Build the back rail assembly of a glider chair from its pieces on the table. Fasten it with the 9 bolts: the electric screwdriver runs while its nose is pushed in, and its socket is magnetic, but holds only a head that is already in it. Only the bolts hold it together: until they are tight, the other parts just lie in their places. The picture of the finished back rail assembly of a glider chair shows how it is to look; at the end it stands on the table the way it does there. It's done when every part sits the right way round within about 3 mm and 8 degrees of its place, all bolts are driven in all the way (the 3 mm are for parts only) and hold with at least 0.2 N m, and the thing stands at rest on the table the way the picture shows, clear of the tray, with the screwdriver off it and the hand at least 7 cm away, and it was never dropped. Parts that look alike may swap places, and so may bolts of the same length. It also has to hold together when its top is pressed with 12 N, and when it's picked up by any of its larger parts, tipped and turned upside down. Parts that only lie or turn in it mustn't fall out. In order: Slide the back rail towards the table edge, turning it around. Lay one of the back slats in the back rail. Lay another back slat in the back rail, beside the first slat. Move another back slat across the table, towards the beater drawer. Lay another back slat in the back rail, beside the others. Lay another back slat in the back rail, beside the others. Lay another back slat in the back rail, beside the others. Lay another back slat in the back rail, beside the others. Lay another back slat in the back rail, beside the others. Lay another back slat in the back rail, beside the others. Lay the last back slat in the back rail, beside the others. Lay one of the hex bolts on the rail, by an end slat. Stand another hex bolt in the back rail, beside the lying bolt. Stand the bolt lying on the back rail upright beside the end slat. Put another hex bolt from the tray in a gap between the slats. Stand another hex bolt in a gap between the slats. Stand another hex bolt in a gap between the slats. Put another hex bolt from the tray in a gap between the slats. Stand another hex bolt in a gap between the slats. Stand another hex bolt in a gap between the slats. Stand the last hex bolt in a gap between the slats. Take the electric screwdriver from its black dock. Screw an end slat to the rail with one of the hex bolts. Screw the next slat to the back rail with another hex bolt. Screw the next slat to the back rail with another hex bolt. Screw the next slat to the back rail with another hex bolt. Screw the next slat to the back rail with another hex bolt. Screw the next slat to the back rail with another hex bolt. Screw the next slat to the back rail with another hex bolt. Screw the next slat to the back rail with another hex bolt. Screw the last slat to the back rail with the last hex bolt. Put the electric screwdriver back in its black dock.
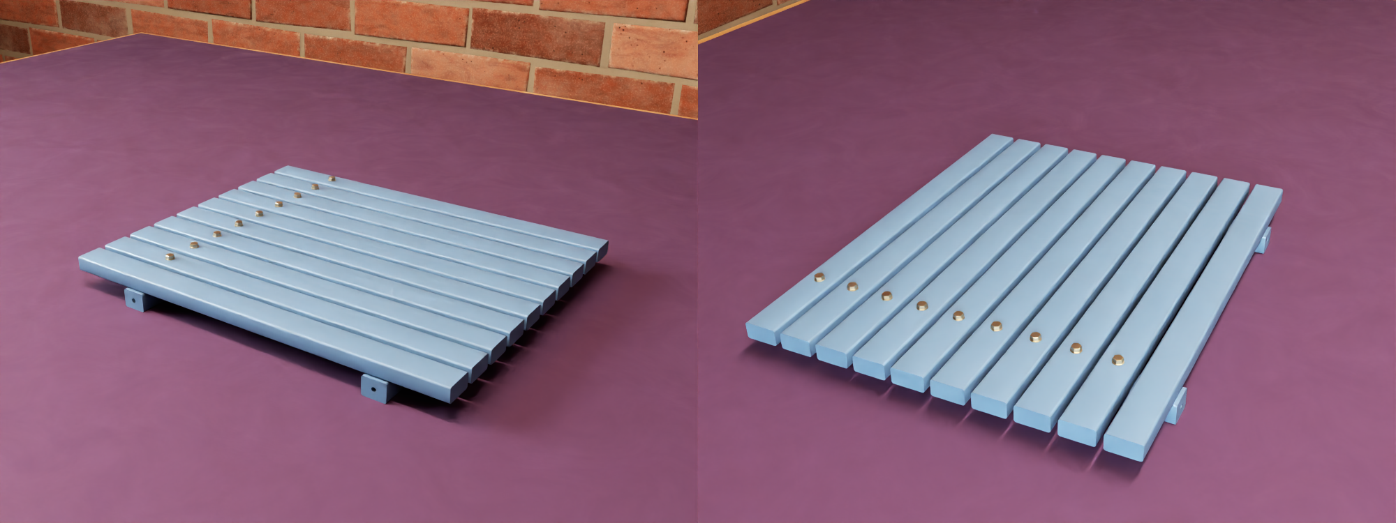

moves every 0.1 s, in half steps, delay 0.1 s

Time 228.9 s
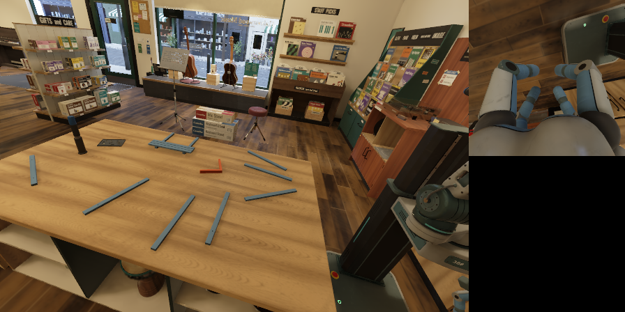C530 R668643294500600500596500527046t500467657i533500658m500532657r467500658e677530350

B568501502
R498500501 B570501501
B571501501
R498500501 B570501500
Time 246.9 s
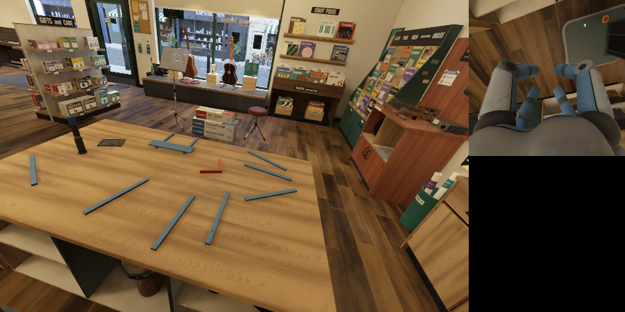C530 R261644332500600501525500403046t500467657i533500658m500532657r467500658e313529323

B542500500
B538500500
R502500499 B534500501
B530500501
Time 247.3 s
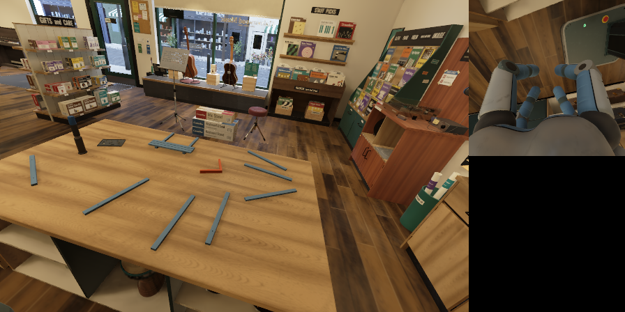C530 R245644337500600501525501403046t500467657i533500658m500532657r467500658e297529327

B525500500
B521500500
B517500500
B512500500
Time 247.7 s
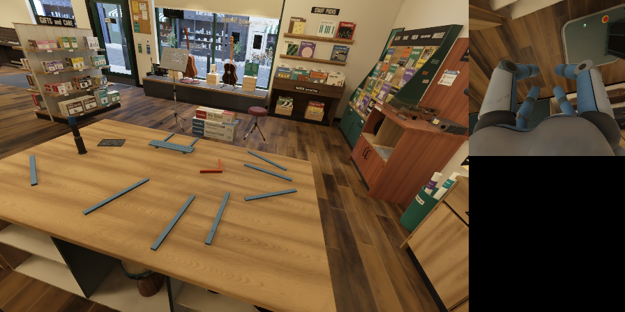C530 R235644339500600501525500403046t500467657i533500658m500532657r467500658e287529330

B507500499
hold
R502500501 B501500496
R504500505500502500500 B501500490
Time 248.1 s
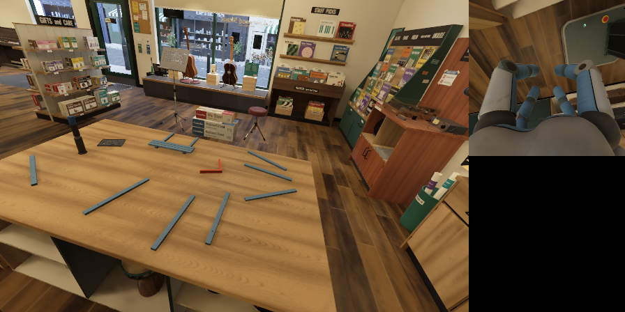C530 R234644340500600501525501403046t500467657i533500658m500532657r467500658e285529330

R508500512500504500500 B501500482
R511500518500506500500 B501500475
R514500519500506500500 B502500469
R512500517500506500500 B503500464
